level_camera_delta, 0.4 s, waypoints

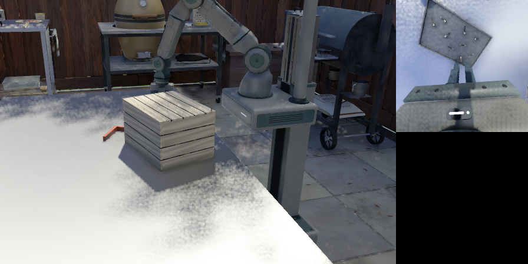R -165 626 1866, 0 100 0, 100 0 2, 13. Base. Camera 662, 1 37 93, 100 -2 0

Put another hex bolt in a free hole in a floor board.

R498519522500504500500
